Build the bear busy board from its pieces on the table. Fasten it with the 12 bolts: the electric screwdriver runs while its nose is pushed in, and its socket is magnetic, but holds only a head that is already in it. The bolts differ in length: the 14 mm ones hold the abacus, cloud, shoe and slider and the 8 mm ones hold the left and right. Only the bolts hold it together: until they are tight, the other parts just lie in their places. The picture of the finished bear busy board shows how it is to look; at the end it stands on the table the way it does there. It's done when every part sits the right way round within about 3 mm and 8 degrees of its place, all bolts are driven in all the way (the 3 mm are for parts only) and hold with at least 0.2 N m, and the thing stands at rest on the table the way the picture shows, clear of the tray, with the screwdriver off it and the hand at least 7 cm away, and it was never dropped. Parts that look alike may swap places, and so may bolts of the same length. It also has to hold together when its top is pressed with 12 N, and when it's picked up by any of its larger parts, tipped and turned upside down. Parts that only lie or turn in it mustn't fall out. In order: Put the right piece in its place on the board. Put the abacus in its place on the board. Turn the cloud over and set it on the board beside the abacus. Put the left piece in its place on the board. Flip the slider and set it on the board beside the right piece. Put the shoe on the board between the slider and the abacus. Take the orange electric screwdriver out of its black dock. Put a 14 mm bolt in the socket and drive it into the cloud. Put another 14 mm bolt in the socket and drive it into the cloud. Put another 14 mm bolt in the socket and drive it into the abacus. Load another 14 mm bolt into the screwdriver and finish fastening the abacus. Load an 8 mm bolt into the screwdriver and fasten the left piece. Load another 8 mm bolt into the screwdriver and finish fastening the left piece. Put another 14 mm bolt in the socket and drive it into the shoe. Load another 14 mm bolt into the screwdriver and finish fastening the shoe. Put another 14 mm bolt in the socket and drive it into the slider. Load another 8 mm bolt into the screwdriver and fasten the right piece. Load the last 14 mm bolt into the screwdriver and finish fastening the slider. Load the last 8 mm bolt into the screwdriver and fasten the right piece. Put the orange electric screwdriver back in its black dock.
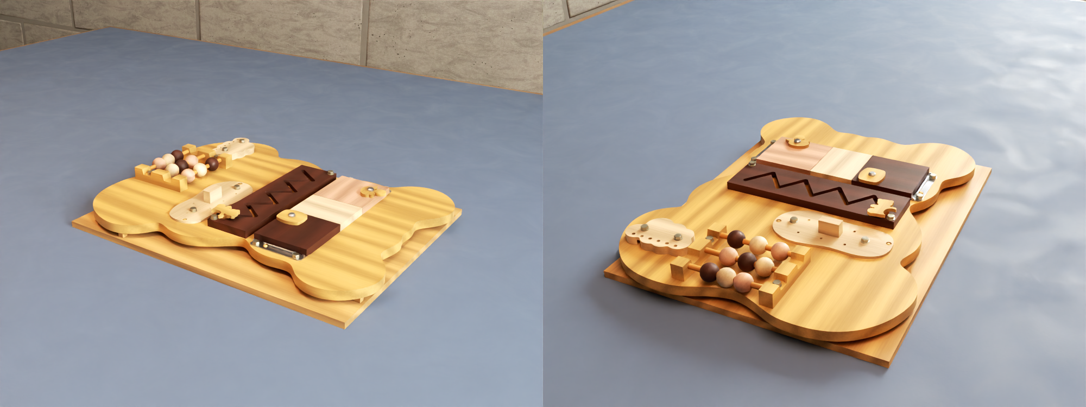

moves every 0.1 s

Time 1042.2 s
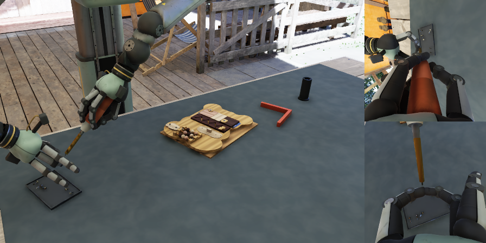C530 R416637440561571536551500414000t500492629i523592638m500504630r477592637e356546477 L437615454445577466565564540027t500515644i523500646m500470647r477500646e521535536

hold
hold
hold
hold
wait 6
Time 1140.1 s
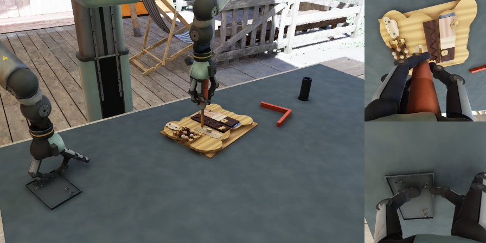C530 R403659448501600501567499574016t500482629i523600631m500516631r477603629e350542477 L521626513508600503585492551027t500515644i523500646m500470646r477499646e556525564

R500504501 L500503502
R500504501 L500503502
L500504502
R499502500m500501502
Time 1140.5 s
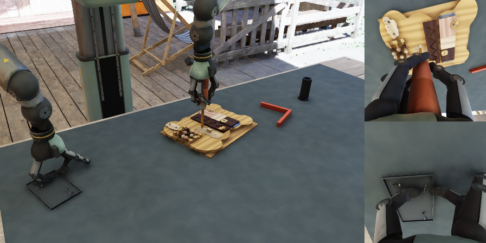C530 R403660449501600501567499574015t500482629i523600631m500515629r477603629e351543477 L521626513508600503585492551027t500515644i523500646m500470646r477499646e556525564

R498502498 L500503501
R497502497m500502503 L500503501
R496502497
R496501497m500502504
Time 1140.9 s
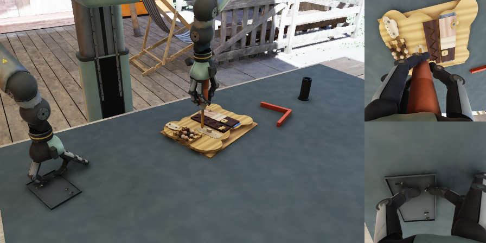C530 R402660447501600501567498574015t500482629i523600631m500515629r477603629e351543477 L521626513508600503585492551027t500515644i523500646m500470646r477499646e556526564

R496501497m500502504 L500503502
R496501498m500502503
R496501497m500502503
R496501497m500502502 L500504501
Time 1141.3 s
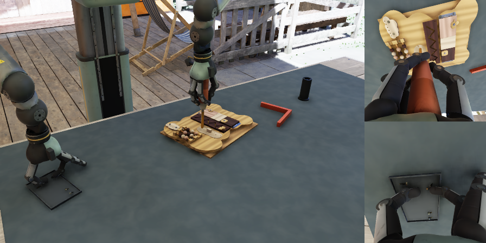C530 R401660446501600501567498574016t500482629i523600631m500516631r477603629e351543477 L521626513508600503585492551027t500515644i523500646m500470646r477499646e556526564

R496501497
R496502497
hold
Rm500500501
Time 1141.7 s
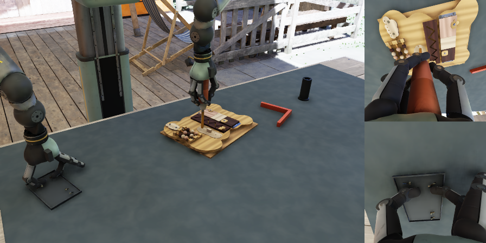C530 R400660445501600501567498575018t500482629i523600631m500517631r477603629e351543477 L521626513508600503585492551027t500515644i523500646m500470646r477499646e556526564

hold
Rm500499501
Re495519511 L500504502
hold
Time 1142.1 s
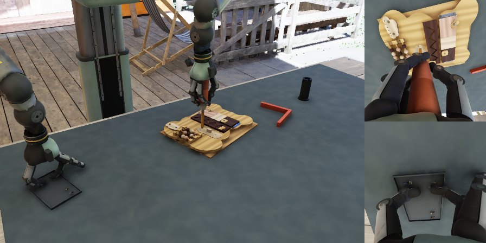C530 R400660444501600501567499575016t500482629i523600631m500516631r477603629e350546479 L521627513508600503585492551027t500515644i523500646m500470646r477499646e556526564

Rm500500501
hold
L500503501t500483493
hold
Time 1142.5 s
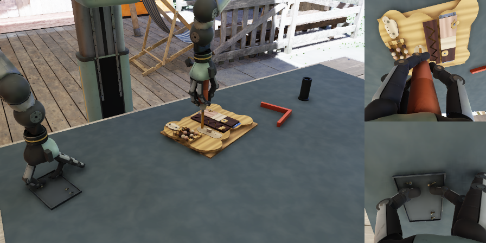C530 R400660444501600501567499574016t500482629i523600631m500516631r477603629e349547480 L521627513508600503585492551027t500515644i523500646m500470646r477499646e556526564

hold
L500504502
R498497502500499500500i500502498m500499500
R498490503t500501500i500501499m500497499r500498502 L500503502
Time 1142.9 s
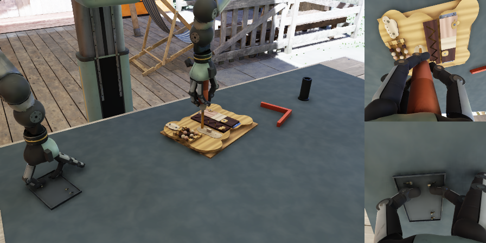C530 R400660445501600501566498575016t500482629i523600631m500516631r477603629e349547480 L521627513508600503585492552027t500515644i523500646m500470646r477499646e556526564

R500486503500491501500t500501500i500504497m500499499r500500499
R501489503500475501500 L500503502
R500502501500504500500i500503497 Li500499500
Rr500504496
